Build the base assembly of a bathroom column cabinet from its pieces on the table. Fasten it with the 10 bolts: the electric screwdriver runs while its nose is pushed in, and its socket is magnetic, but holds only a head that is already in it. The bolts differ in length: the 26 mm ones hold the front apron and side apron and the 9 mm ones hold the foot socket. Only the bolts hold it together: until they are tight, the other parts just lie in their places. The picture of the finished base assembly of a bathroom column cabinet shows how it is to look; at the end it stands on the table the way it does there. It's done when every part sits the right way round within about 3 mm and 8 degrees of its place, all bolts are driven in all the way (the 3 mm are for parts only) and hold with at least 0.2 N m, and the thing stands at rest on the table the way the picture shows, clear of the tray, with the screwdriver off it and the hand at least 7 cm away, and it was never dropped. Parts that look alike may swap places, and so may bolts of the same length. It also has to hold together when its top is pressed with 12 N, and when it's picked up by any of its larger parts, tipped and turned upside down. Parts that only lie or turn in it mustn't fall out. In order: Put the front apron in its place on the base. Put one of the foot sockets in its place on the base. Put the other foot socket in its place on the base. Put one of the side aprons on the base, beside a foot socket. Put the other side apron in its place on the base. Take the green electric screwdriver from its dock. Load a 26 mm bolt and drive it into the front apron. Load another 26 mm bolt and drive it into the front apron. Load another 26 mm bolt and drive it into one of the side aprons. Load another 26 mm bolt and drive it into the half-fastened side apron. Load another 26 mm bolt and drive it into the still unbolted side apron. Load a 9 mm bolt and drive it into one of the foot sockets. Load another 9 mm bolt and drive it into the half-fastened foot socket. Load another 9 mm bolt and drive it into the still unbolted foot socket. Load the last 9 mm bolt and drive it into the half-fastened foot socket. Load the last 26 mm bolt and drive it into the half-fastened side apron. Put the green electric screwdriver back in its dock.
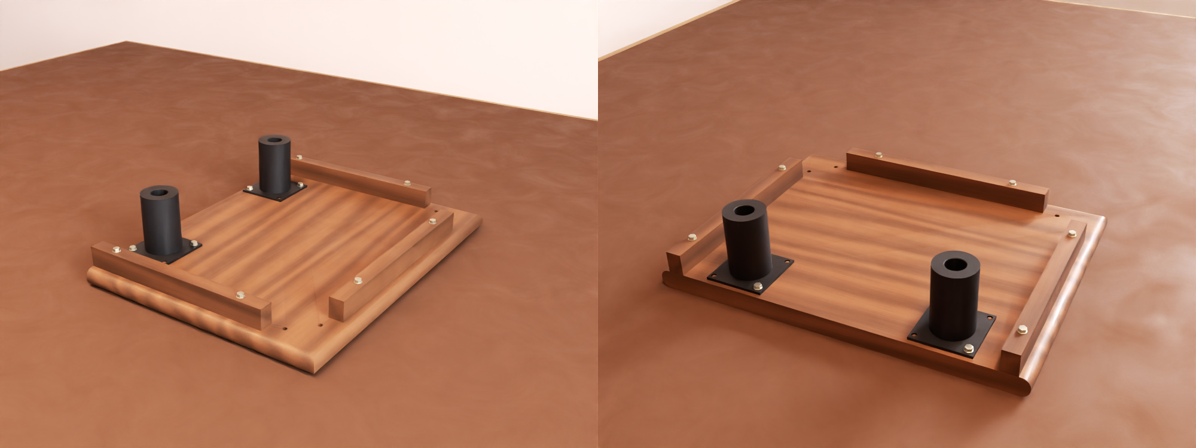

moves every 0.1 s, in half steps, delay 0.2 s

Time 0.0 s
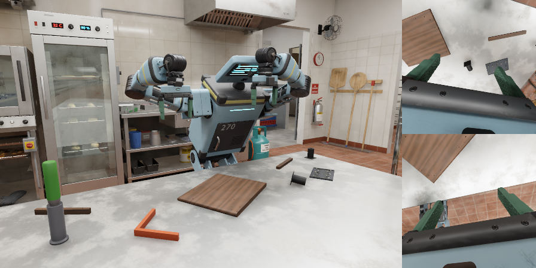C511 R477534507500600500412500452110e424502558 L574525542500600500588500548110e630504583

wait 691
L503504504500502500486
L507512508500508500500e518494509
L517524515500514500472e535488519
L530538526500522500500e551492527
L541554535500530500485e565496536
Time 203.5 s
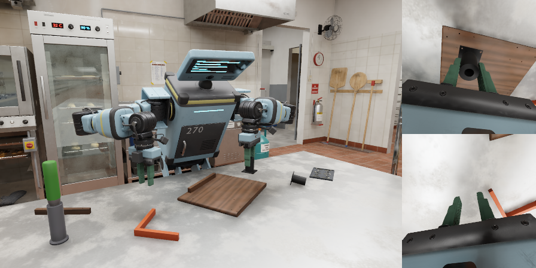C511 R453586459500600500585500447032e388536499 L551581492500600499447500415033e600536549

L518542504
L507534504
L502526501
L500520500
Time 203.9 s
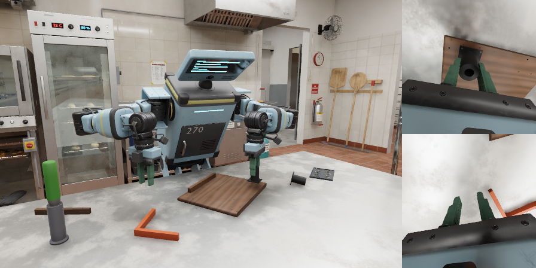C511 R453586459500600500585500447032e388536499 L556591493500600499448500415033e604541553

L500514500
L500508500
hold
hold
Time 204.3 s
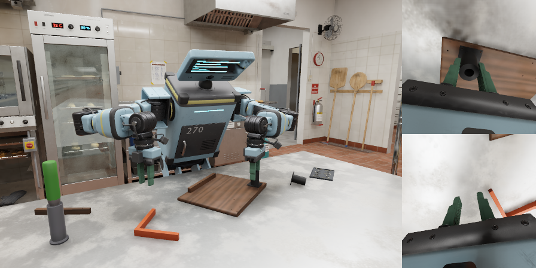C511 R453586459500600500585500447032e388536499 L556595493500600499448499415033e604544554

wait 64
L498502499
L497506496
L499508497
L500506500
L500506500
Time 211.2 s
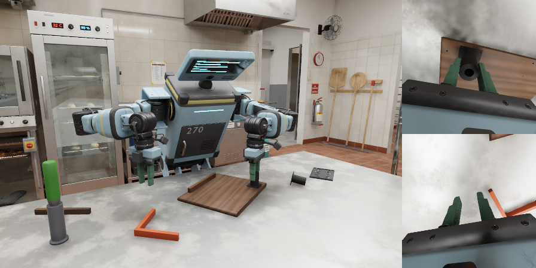C511 R453586459500600500585500447032e388536499 L555596493500600499448499415033e604544553

L500506500
hold
L499506502
hold
L500506500
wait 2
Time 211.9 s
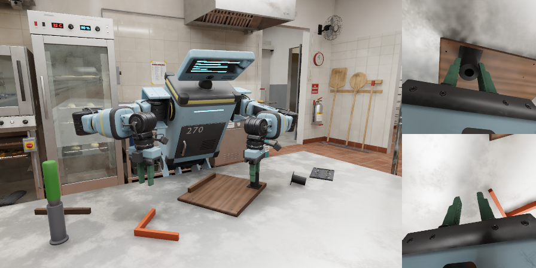C511 R453586459500600500585500447032e388536499 L555596493500600500448500415033e604545553

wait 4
Le490546506
hold
hold
hold
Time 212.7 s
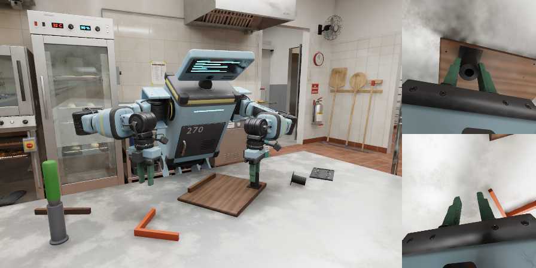C511 R453586459500600500585500447032e388536499 L555596493500600500448500415033e603548554

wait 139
L500506500500500500518
hold
L500502500
hold
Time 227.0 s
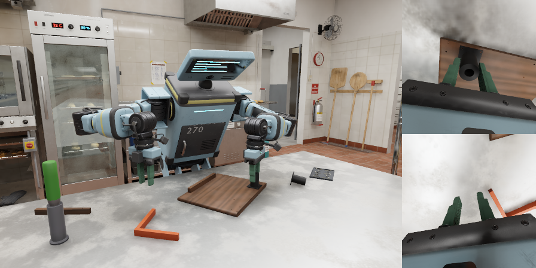C511 R453586459500600500585500447032e388536499 L555597493500600500448500415043e602550554

L500500500499500502503
hold
hold
L500498500
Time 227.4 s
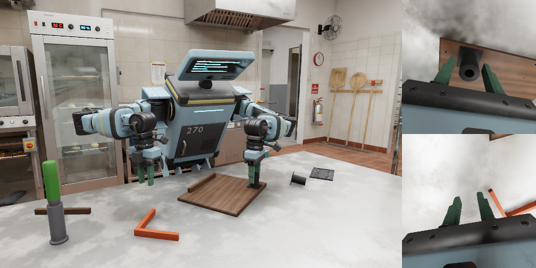C511 R453586459500600500585500447032e388536499 L555597493500600500448499415054e603551554

L500494500
L500484500
L500470500
L503456499
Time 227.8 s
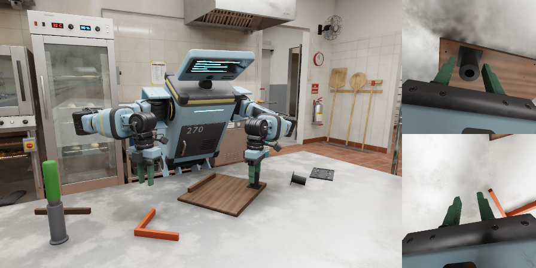C511 R453586459500600500585500447032e388536499 L555597493499600499448499415054e603550554

L506446501
L522446506
L539456512500498500505e531468515
L559472520502496501500
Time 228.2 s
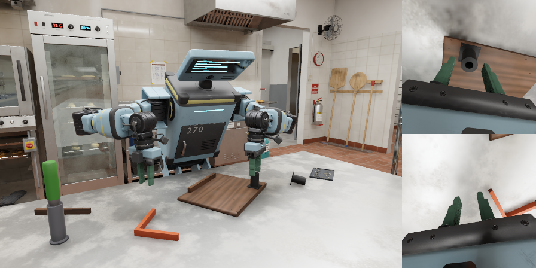C511 R453586459500600500585500447032e388536499 L556588493499600499448499415054e603546553

L576486526502496501500
L589496528502496501500e553494550
L593502528501494503500
L594502526503494504500
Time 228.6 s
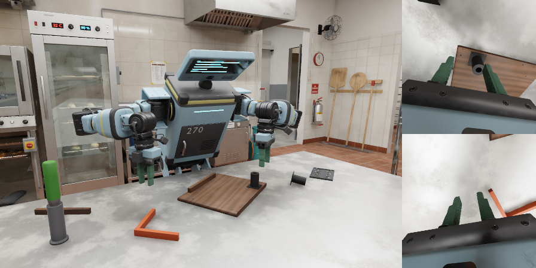C511 R453586459500600500585500447032e388536499 L568581497499600500449499414059e612542559

L594502526504496502500
L589504523502496501503
L581512522502494501500
L563516517502496501495
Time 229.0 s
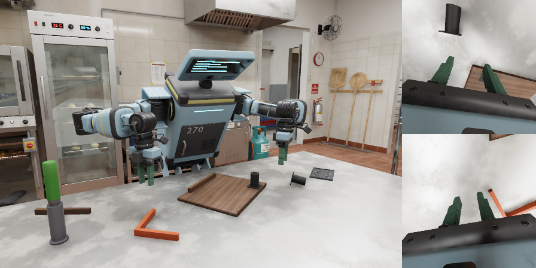C511 R453586459500600500585500447032e388536499 L589581503497600501453500412059e622542571

L545518513500498500500
L525516508
L510516503
hold
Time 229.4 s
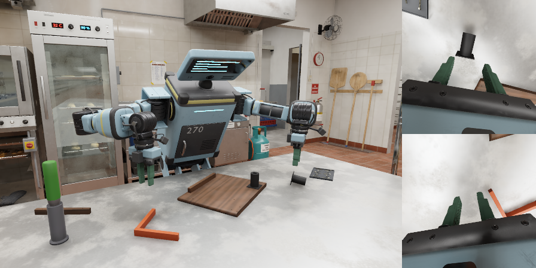C511 R453586459500600500585500447032e388536499 L603584507496600502455500411057e627543579

L500504500
hold
hold
hold
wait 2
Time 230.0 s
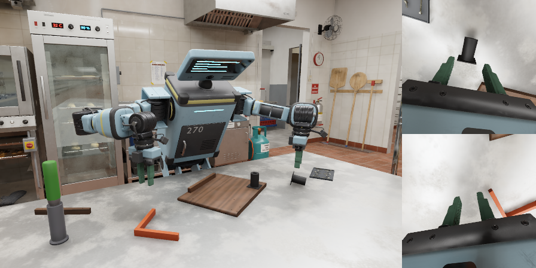C511 R453586459500600500585500447032e388536499 L604586507496600502455500411057e627544580

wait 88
L500502500
L499510502
L501522503e503502504
L501532503500498500500
L502536501
L502538501
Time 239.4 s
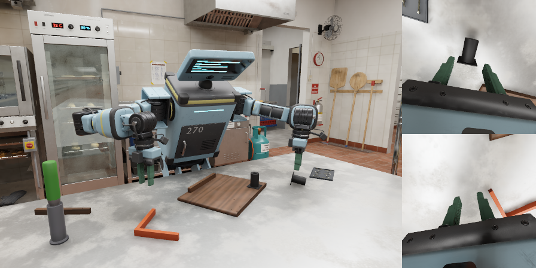C511 R453586459500600500585500447032e388536499 L604590508496600502455500410057e628544580

L502540501
L499538502
L497532501
L498528499
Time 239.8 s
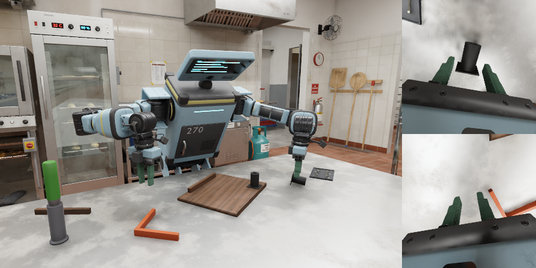C511 R453586459500600500585500447032e388536499 L604598508496600502456500410057e627548581

L498522499
L498516499
L500510500
L500504500
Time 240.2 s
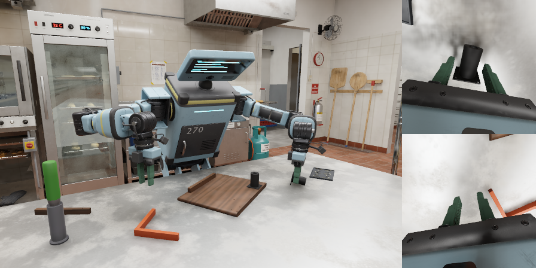C511 R453586459500600500585500447032e388536499 L604604508496600502456500410057e627551581

hold
L500500500500500500460
L500500500500500500460
L500500500500500500460
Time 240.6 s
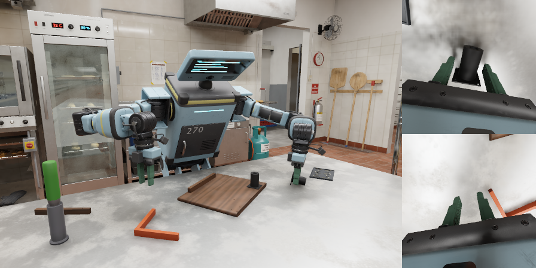C511 R453586459500600500585500447032e388536499 L604605508496600502456500410057e627551581

L500500500500500500461
hold
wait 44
R502498501500498500505 L500498500
R511490501500494496500 L500492500
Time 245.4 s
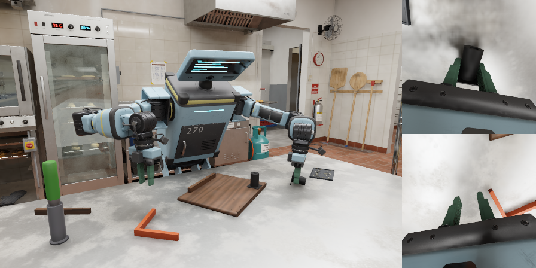C511 R453586459500600500585500447032e388536499 L604605508496600502456500410033e627551581

R522480504498490490507 L500484500
R539468508496484485500 L500468500
R550456511494476481506 L497454496501502498500
R563446513494468477500 L489446495500508496500
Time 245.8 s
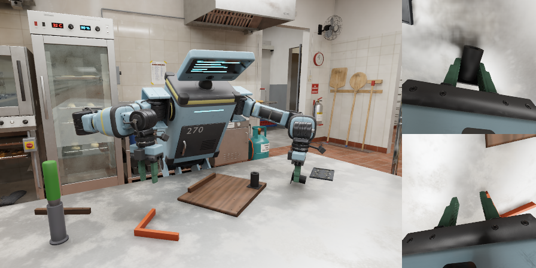C511 R457583460505600499588495452043e388536499 L604602508496600502456500410033e627551581

R571440515495466473504 L479446492498516490500
R576436513494466471500 L468452489496526485500
R576434513495464469500 L458458486496534480500e488470470
R575436515499464470500 L448468483494540477500
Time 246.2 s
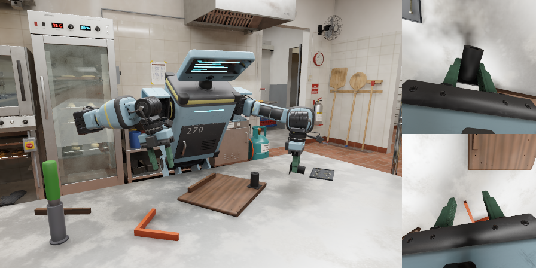C511 R471571463523597498594477474053e390535497 L601591506502600500448501414033e627546579

R576438517501466471503e532494476 L443474479493544474500
R575436519503466470500 L442474478493544474500
R574434518506464470500 L441474476492544476500
R570434516508464470500 L441474476489544477500
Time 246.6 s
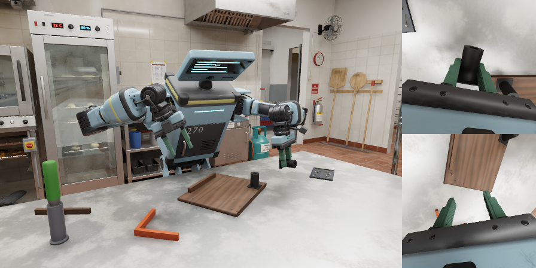C511 R488557466544590506590456499056e396535492 L589584502519598493426509434033e623540571

R567436513507468472500 L441474476486544478500
R564448516505472476500 L442472474483546480500
R558464517505476480505 L440474473479546483500
R548482517504484487500 L435474473479546483500
